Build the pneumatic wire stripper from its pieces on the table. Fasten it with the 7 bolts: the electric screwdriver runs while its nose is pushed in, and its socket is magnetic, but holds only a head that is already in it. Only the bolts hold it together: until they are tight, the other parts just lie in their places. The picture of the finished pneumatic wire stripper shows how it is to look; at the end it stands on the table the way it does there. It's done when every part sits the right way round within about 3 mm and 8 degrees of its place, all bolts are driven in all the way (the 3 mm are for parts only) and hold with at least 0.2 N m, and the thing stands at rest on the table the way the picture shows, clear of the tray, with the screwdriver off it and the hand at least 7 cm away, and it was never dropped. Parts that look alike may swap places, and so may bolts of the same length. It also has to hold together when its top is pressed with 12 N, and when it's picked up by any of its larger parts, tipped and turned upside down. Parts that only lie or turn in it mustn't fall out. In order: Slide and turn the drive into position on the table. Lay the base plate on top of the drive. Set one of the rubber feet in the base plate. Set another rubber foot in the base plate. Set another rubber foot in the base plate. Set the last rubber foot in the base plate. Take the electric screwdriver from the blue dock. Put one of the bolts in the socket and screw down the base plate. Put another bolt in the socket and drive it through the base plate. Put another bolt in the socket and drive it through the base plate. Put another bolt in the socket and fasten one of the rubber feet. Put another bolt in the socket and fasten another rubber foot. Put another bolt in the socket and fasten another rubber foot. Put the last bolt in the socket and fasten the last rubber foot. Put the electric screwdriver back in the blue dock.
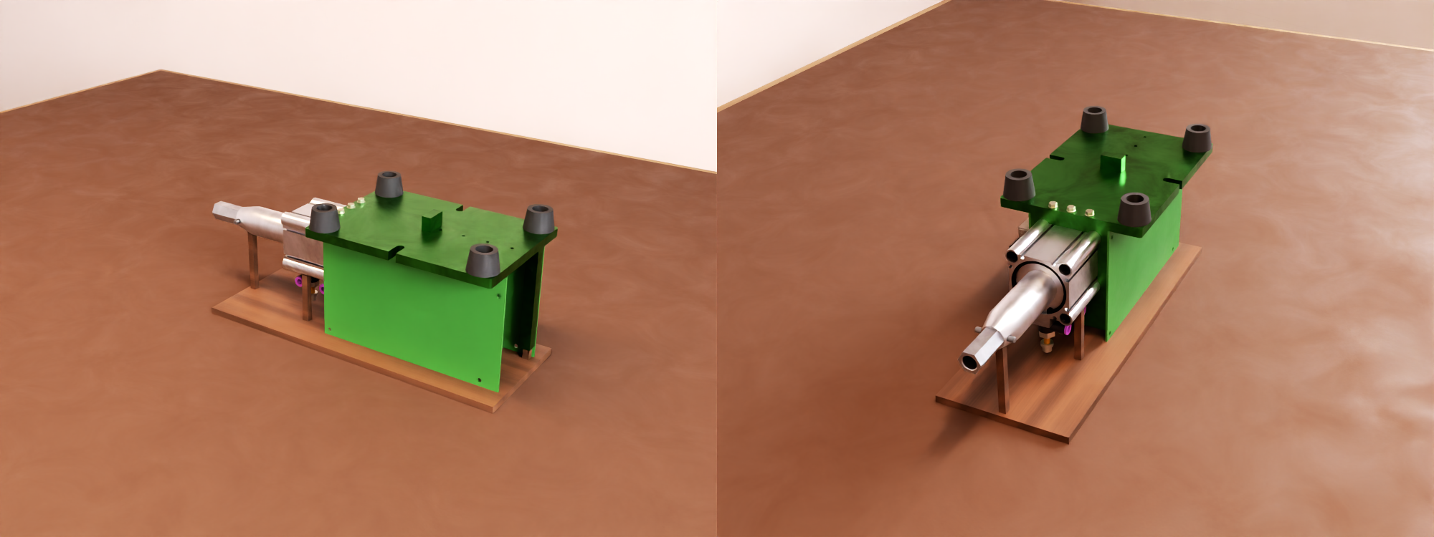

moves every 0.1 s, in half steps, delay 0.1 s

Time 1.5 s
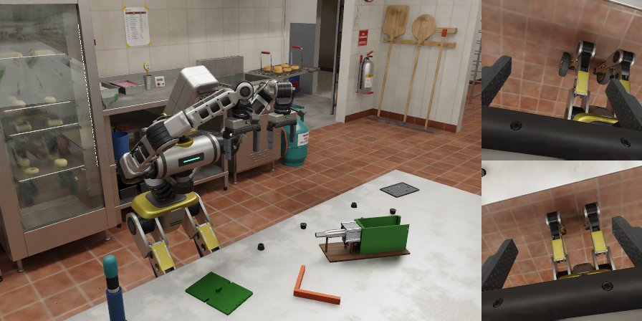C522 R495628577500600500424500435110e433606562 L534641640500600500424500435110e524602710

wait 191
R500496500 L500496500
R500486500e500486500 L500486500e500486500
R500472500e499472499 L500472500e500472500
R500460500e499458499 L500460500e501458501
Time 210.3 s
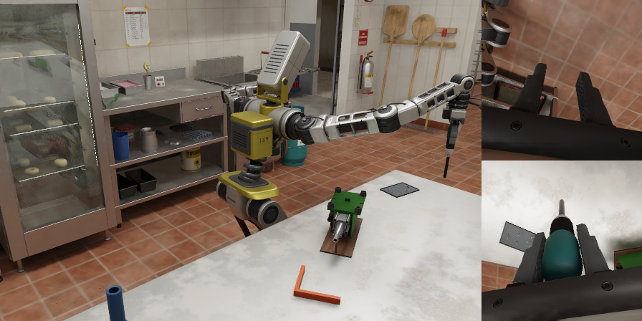C522 R688633617499600500464500407034e625608613 L551669799500600499563500577036e478626808

R484498463500506500500 L526500491500506500500 B500500442
R482498464500506500500e479498474 L524500491500506500500 B500500436
R481498467500506500500 L522500489500506500500 B500500431
R480498471500506500500 L519500488501506498500 B500500426
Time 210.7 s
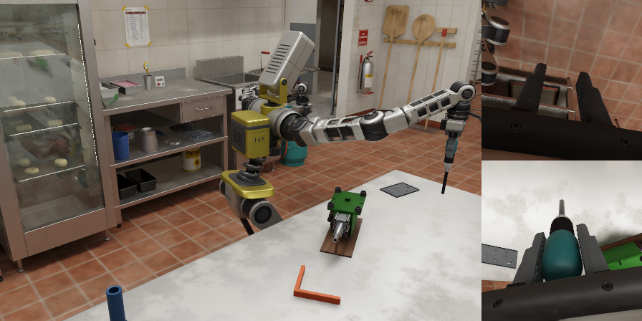C522 R669633580499600501444500417034e607608590 L577669788499600499579501562036e506626813

R481498476500506500500e483500486 L517500491501504498500 B500500423
R482498482 L513500491500504500500 B500500420
R486498488500502500500 L509498493 B500500418
R489498490500502500500e489496496 L506500494500502500500 B500500416
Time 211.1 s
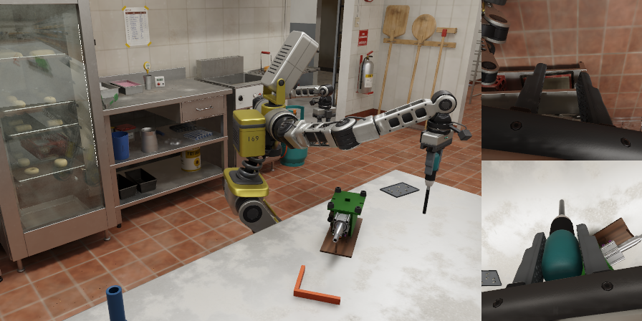C522 R636633544500600501424500435034e579608569 L602669769499600500592501538036e540626812

R491498494 L505500495501502498500 B500500416
R495496497 B500500417
R500498500 B500500419
R504498504 L498500504 B500500421
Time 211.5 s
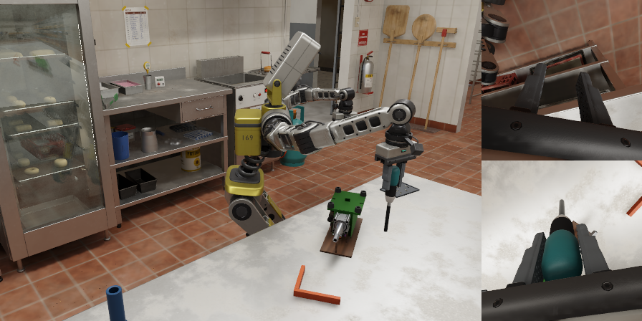C522 R596633518500600501410501457034e547608558 L622669744500600500599500513036e573626801

R508498506 L496500506500498500500 B500500424
R514496505500498500500 L494500508 B500500428
R519498506500496500500 L495500513500498500500 B500500433
R524498509e518502501 L495500517500496500500 B500500438
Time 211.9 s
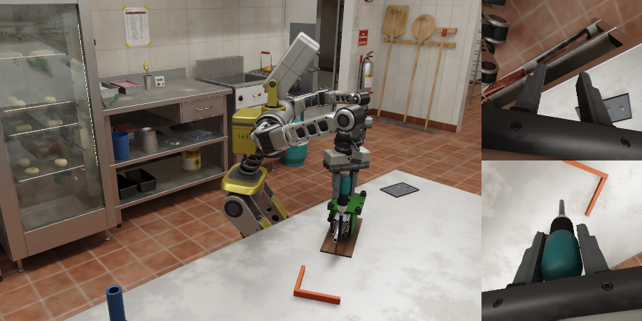C522 R559633505500600501403501477034e519607554 L632669721500600500600500492036e598626786

R528498508498496500500 L494500520500494500500 B500500444
R533498506500494500500 L495500520500494500500 B500500451
R537498506500494500500e531500499 L495500525498494501500 B500500458
R540498506500494500500 L494500527498494501500 B500500466
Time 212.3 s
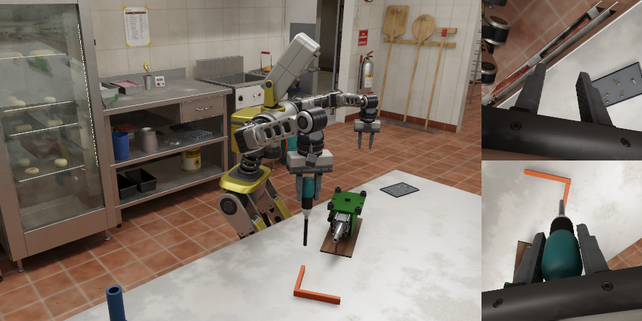C522 R537633502500600501401501489034e501607556 L636669706500600500598500480036e612626775

R541498506501494502500 L495500527500494500500 B500500474
R545496506500492500500e539500500 L494500528500494500500 B500500482
R547496504498492501500 L493500531500492500500 B500500490
R548498505500492500500 L494500531500492500500
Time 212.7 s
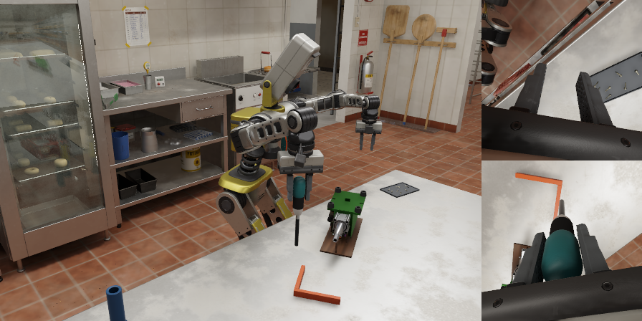C522 R533633501500600501400500491034e498607557 L637669704500600500597500477036e615627772

R542498506500494500500 L495500528500494500500
R530500504500496500500 L496500521500496500500
R516498502 L498500510
Re507508497 L500500504500498500500
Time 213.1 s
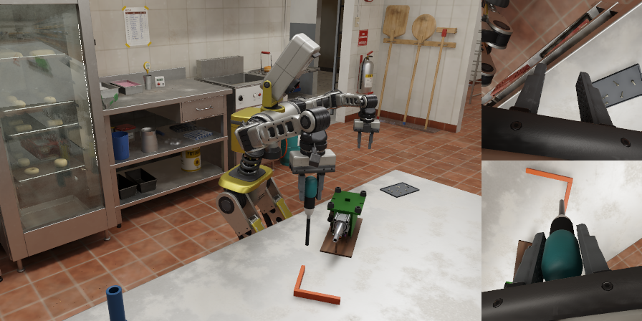C522 R541633502500600501401500487034e504606558 L636669709500600499598500481036e611627776

hold
hold
hold
hold
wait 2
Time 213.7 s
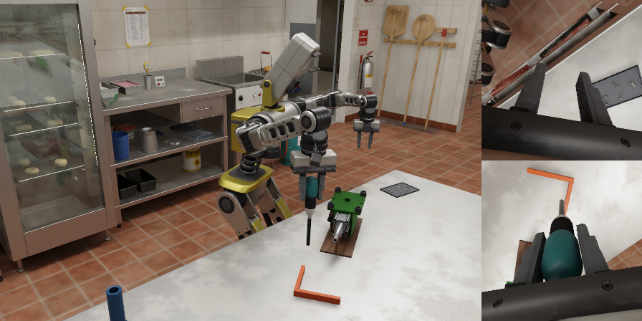C522 R541633502500600501401500488034e505608557 L636669709500600500598500482036e611626776

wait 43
R503496507500498500500 L507504495
R510496518500496500500e485496500 L518508486500498500473
R519492533500494500500 L535514471500494500500
R528488553500490500500e469492503 L553522457500490500500
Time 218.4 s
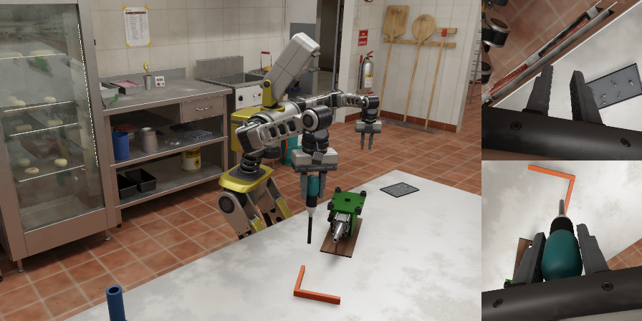C522 R542632505500600501401500486034e504607557 L638670707500600499599500483009e612626775

R538486573500486500500 L567532444500488500500
R547486587502484499500e476492504 L574536439500488500500
R551486591502484499500 L577540438499488498500
R550486589500484500500e496482506 L582544438499488498500
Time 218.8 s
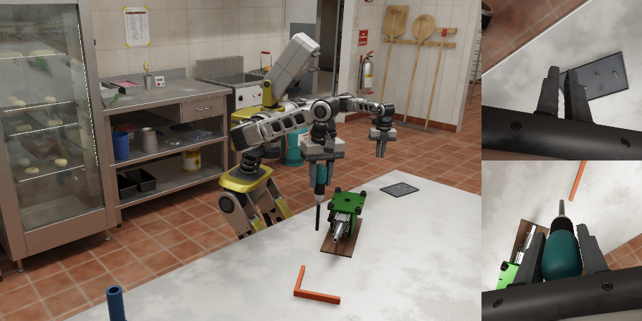C522 R551630521500600500403500475034e498606557 L653676695499600500600501491008e621628762

R552486589500482500500e502470510 L581550440499486498500
R552486589502482499500 L577554442499486498500
R550486589502482499500e517472510 L567554449499488498500
R550486589502482499500e519466513 L555554456499490498500
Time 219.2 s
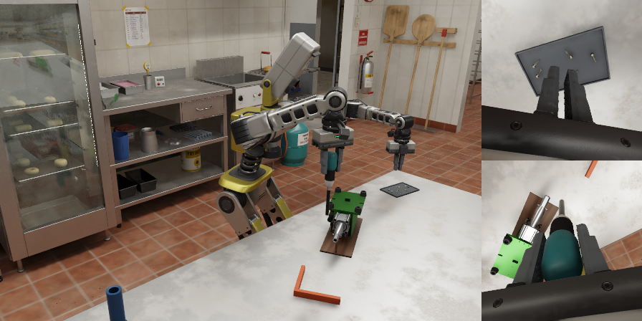C522 R562628540500600500407500463034e498602559 L670687682499600499600501501008e629632745

R551484591500482500500 L539544470499492498500
R552484593500484500500 L521528484499494498500
R552486593500484500500e540472515 L508516494501496497500
R550488594500482500500 L504506498
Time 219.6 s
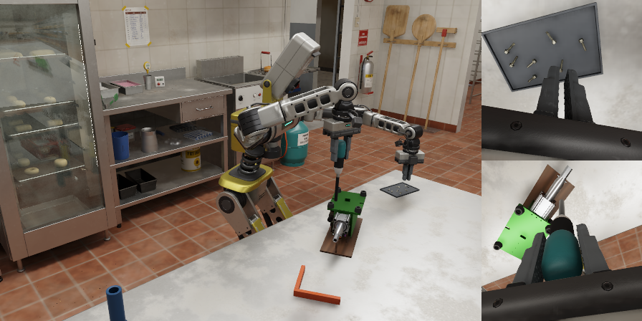C522 R572625559499600500412500452034e504596561 L676695677499600500600501507008e631636733

R549488592499482498500
R550488589502482499500e550474524
R550486589502482499500
R553486590500484500500
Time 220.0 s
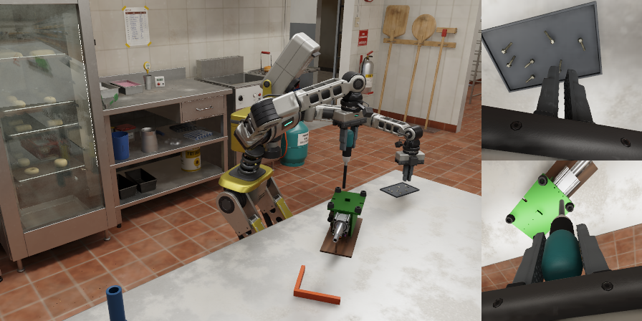C522 R583623579499600500420500441034e514590566 L677696677500600500600500507008e631636732

R551488591500484500500
R550488589500482500500e558476542
R548488590501482497500
R551490591499484498500
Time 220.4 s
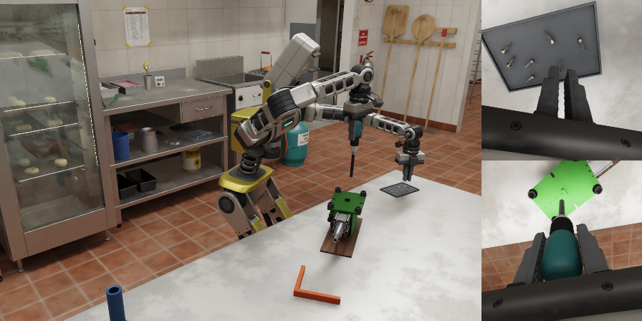C522 R594620598499600500428499431034e527585573 L677696677500600500600500507008e631636733

R552496589500484500500
R551498587500482500500e562490558
R549500586500482500500
R544502586500484500500
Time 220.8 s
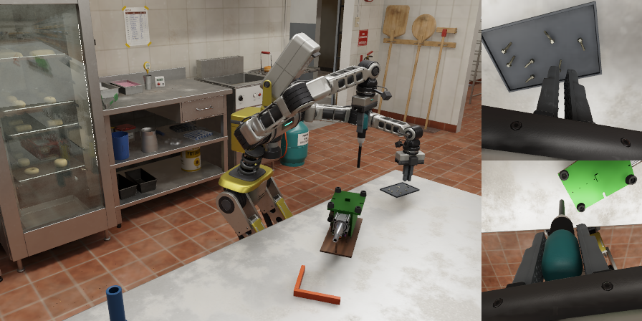C522 R605619617499600500437499422034e541582585 L677696677500600500600500507008e631636733

R540508576502484499500
R534512562501486497500
R526512543499488498500e524502535
R514508527500492500500
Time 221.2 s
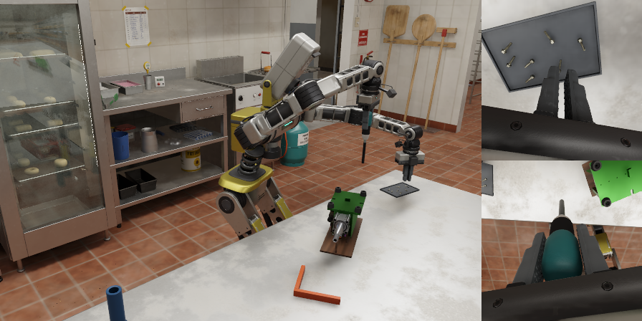C522 R613622632500600500446500416034e552583597 L677696677500600500600500507008e631636733

R506504513500496500500
hold
hold
R500498500
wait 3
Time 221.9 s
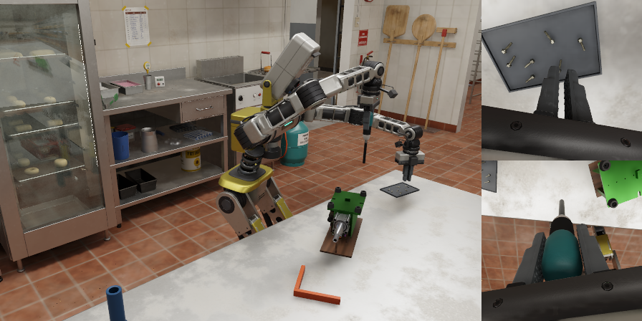C522 R615623635500600500449500414034e554583600 L677696677500600500600500507008e631636733

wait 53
L499506498
L501514497500498500500
L501528497
L501538497500498500500
L499540498
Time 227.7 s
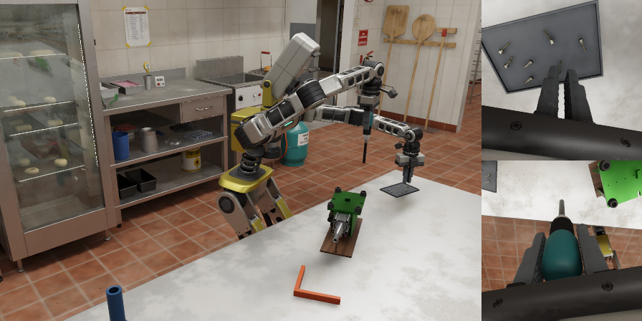C522 R615623635500600500449500414034e554583600 L677699676500600500600500508008e631638732

L500534500
L500524500
L500516500
hold
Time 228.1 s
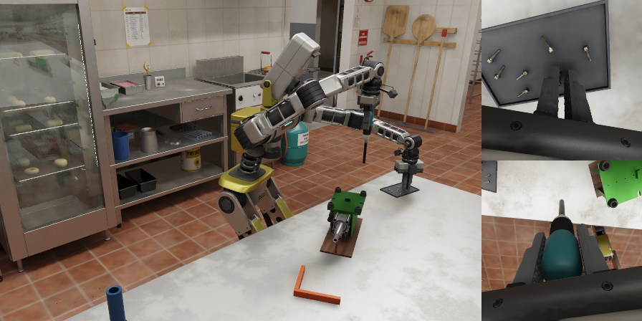C522 R615623635500600500449500414034e554583600 L677706676500600500600500509008e630641730

L500502500
L500500500500498500497
hold
L500500500500500500497
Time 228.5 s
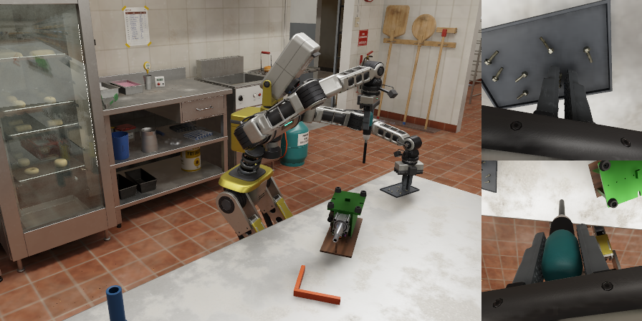C522 R615623635500600500449500414034e554583600 L677707676500600500600500509002e630641730

hold
hold
L500500500500500500505
hold
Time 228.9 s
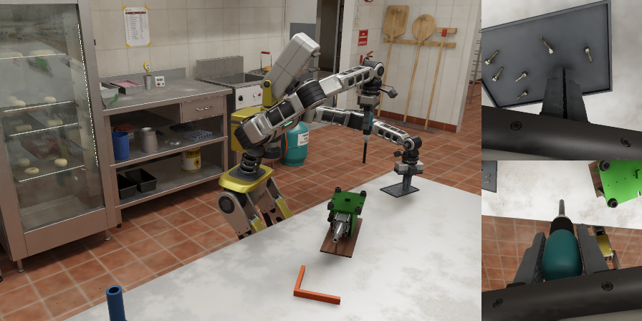C522 R615623635500600500449500414034e554583600 L677707676500600500600500509001e630641730

hold
L500500500500500500505
hold
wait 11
L500496500498500501500
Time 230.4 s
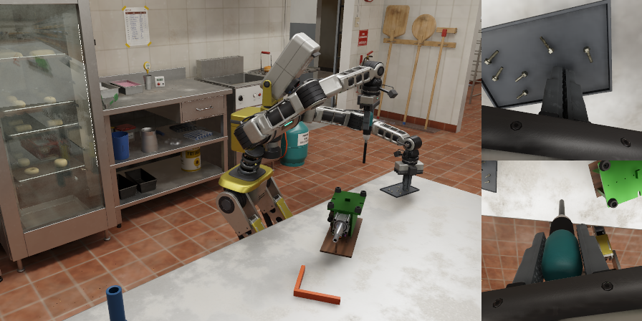C522 R615623635500600500449500414034e554583600 L677707676500600500600500509002e630641730

L499488498
L490474493492502501500
L479458487483506505500
L462446477472510510500
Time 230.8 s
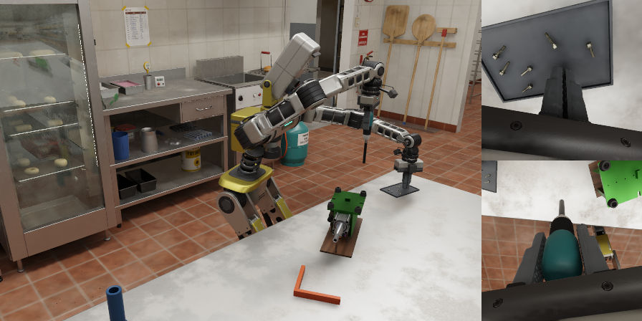C522 R615623635500600500449500414034e554583600 L675703675499600495600501508002e630640732

L442438467462512512500
L427438458454514514500
L419442455450516515500
L413448451447516514500
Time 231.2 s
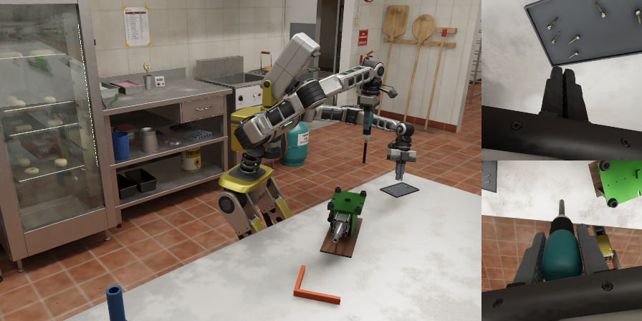C522 R615623635500600500449500414034e554583600 L663690668489594467599510497002e628639743

L411450447447514513500
L409452448446514511500e477514547
L411452447446512511500
L413454446445512509500
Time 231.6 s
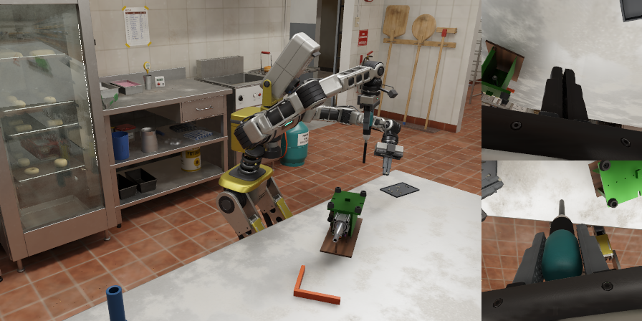C522 R615623635500600500449500414034e554583600 L644680657477574436597514481002e624642755

L413456446445510509500
L415458446444508507500
L419462444444508507500
L427470449446506506500
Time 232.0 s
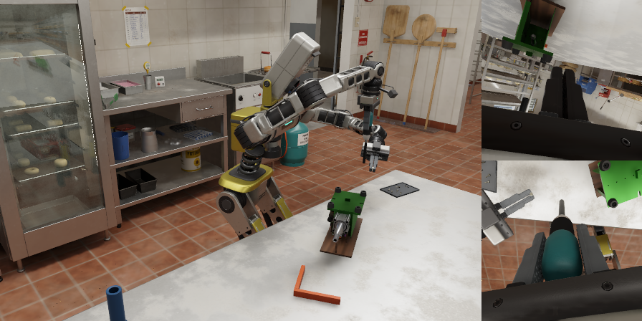C522 R615623635500600500449500414034e554583600 L625670645469541415595509470002e619649760

L442476453451504504500
L461484465464502503500
L476490476475502502500
L488496488485502500500
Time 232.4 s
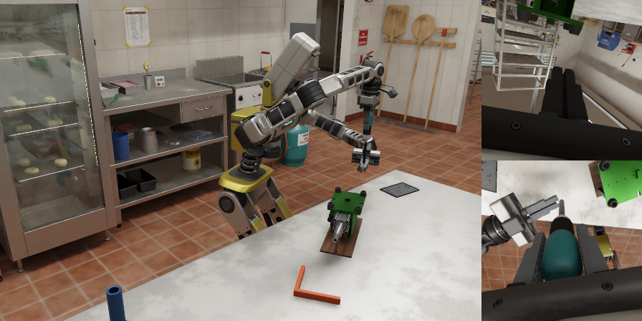C522 R615623635500600500449500414034e554583600 L614666636465512407594502465002e614662757

hold
L500500500500500500500
hold
hold
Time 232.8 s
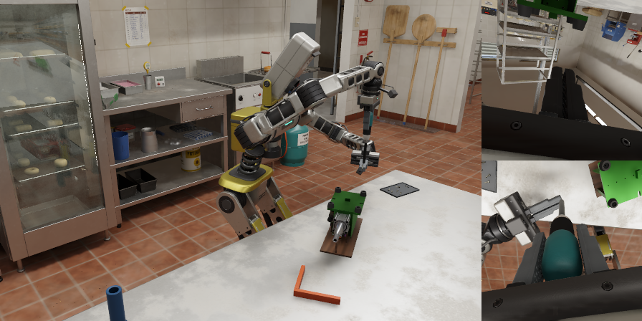C522 R615623635500600500449500414034e554583600 L614665635465508407594500465002e613665756

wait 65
R500500500
R499504503
R497508503
R495510504
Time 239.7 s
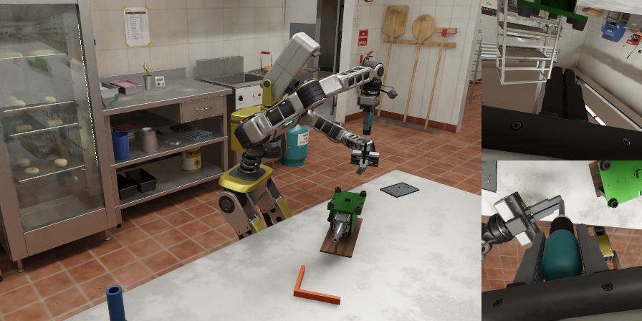C522 R615623635500600500449500414034e554583599 L614665635465508407594500465002e613665756

R495512504
R499512503
R500514500
R500516500 L500498500
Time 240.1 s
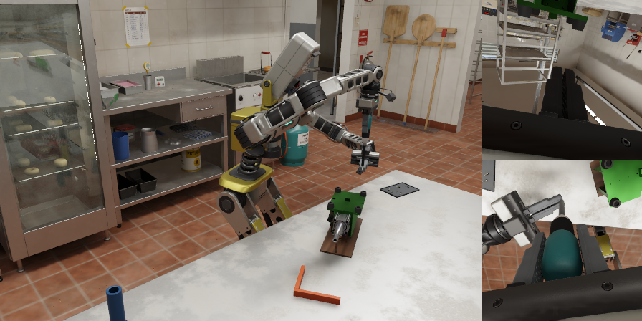C522 R614626636500600500449500414034e554584599 L614666635465508407594500465002e613665756

R500516500
hold
hold
R500508500
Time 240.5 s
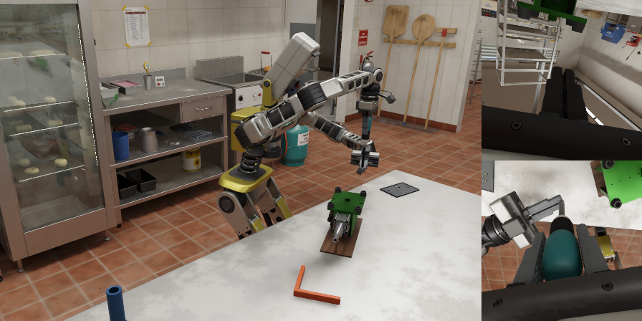C522 R614628636500600500448500414034e554584598 L614666635465509407594500465002e613665756

hold
R501506502
R501502502 L497496499498500501505
R499500503
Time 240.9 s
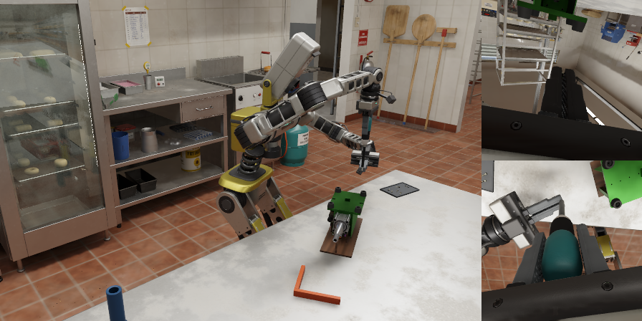C522 R614628636500600500448500414034e554584598 L614666635465509407594500465003e613665756

R499496503 L500496500
hold
R500502500
hold
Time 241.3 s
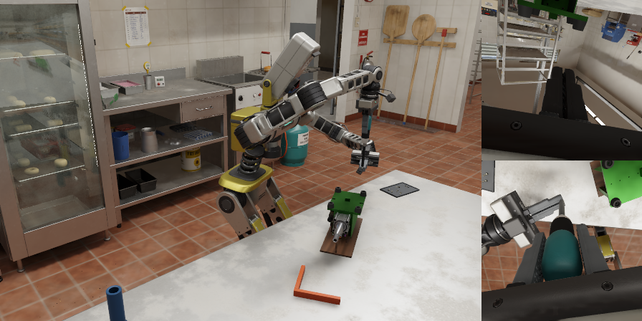C522 R614627636500600499448500414034e554584598 L614665635465509407594500465002e613665756

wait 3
R500502500
hold
hold
Re529558481
hold
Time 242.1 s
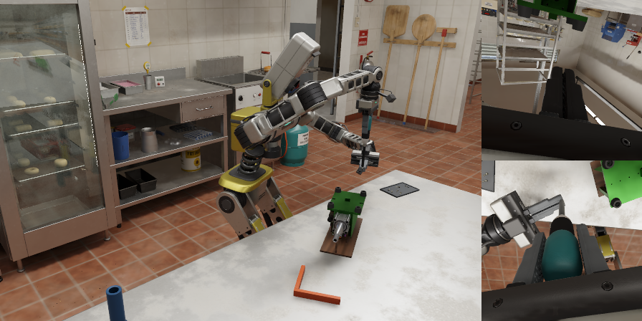C522 R614627636500600500448500414034e554584598 L614665635465509407594500465002e613665756

hold
hold
hold
hold
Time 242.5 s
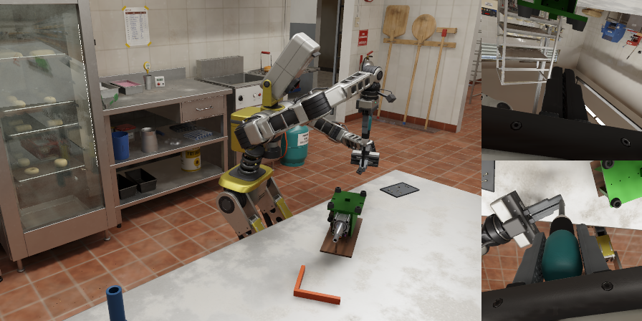C522 R614627636500600500449500414034e558591596 L613665635465509407594500465002e613665756

hold
hold
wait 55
R500500500
L500498500500500500516
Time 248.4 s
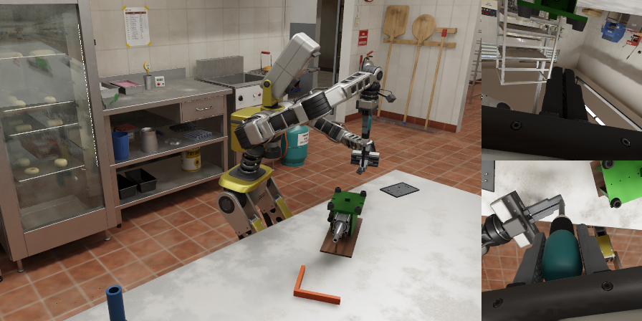C522 R614627636500600500449500414034e558591596 L614665635465509407594500465002e613665756

hold
hold
hold
L500502504
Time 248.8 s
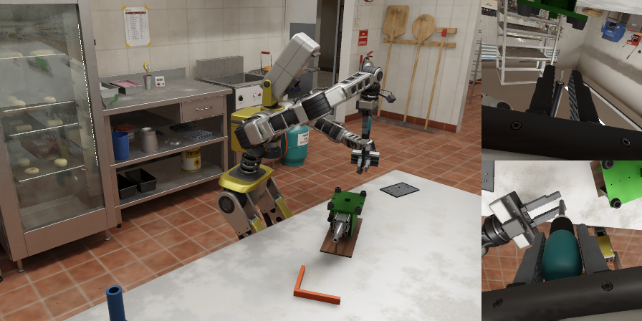C522 R614627636500600500449499414034e558591596 L614665635465509407594500465018e613665756

L504500514
L509498525501500502500
R499498498 L517496538504498505500
R497498493 L524498549513498514500
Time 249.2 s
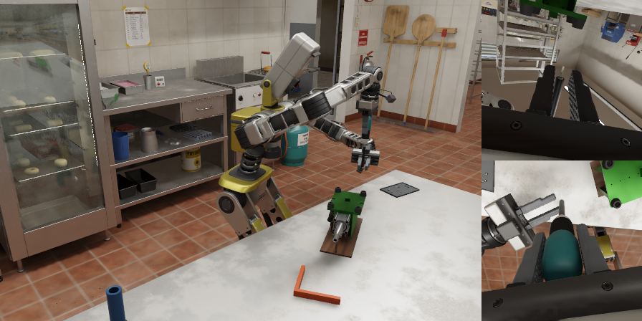C522 R614627636500600500449500414034e558591596 L615665639465509407594501465018e612664758

R489498481 L529500551523494527500
R483500466 L533504545535492539500
R475500448 L536508537544488551500
R469502435 L540512532550482559500
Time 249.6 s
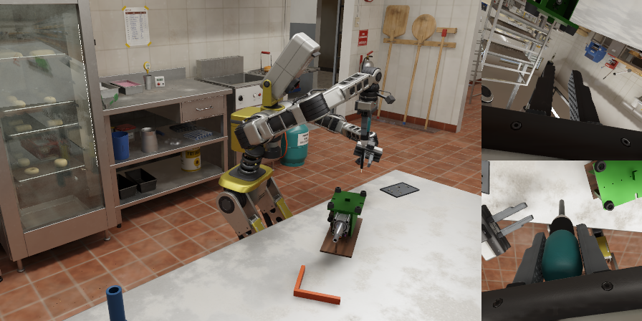C522 R611627631500600500449500414034e555592592 L621665649466520408592529473018e612656766

R462504429e450498446 L544516531553478560500
R460506428e443490451 L545516528552474558496
R462504429 L545518528551470556500
R466506428 L546520526550466554500
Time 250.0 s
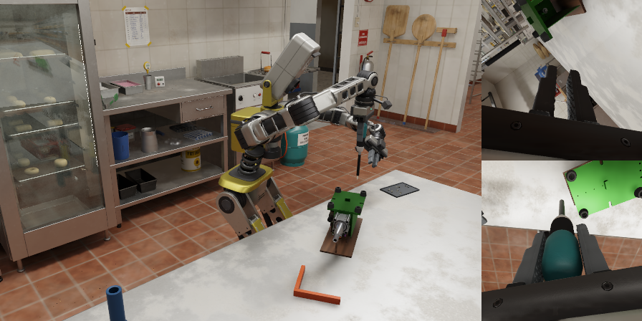C522 R604629615500600500449500414034e545592580 L631668656469539414571570506014e615646768

R466506428 L548520525550464554500
R465506430e450510461 L548518525549460553500e517470484
R466508432 L548518525550456548500
R466510432 L547516523549452546503
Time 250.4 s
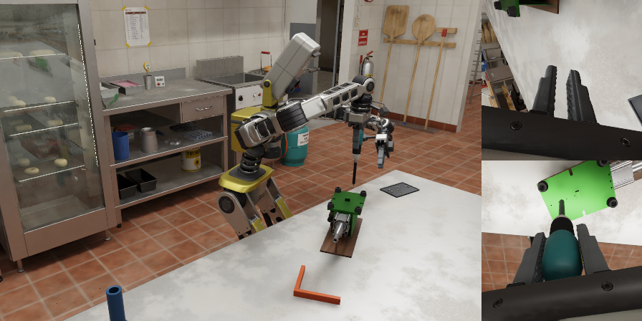C522 R596630600500600500449500414034e535594571 L641672661472558423532581550014e618640765

R464512428 L547518523546450545500
R463512431 L547518523544446542496
R466512438 L548520525545444539500
R472514447 L550520524545440537500
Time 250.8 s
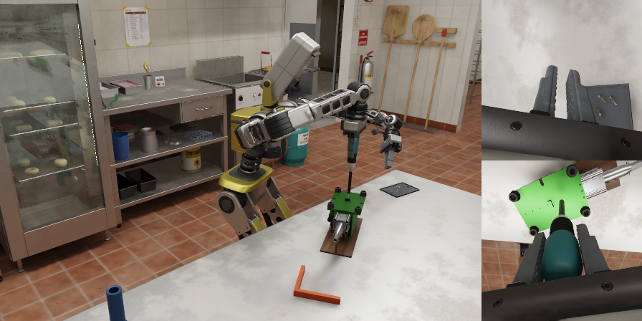C522 R588633585500600500449500414034e524599564 L651676666478574437483561577013e622636761

R479516457 L550520524543438534500
R484516468e476508491 L550520524541436530500
R489512481 L548522525540434526500
R496506491 L547522523538432523503
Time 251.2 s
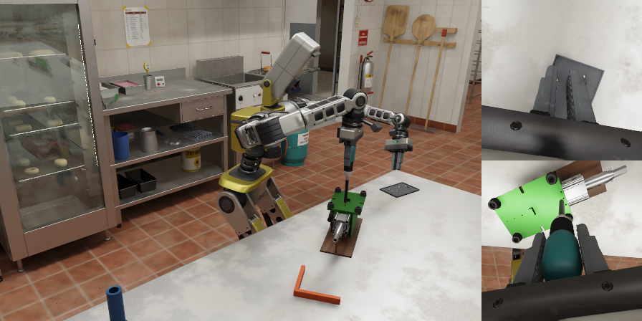C522 R584637577500600500449500414034e517602560 L662681671483587453436527572013e625633754

R499504498 L545522524537430521500
L545522524536428517495
R500498500 L545524524534426513500
L545526522533426510500
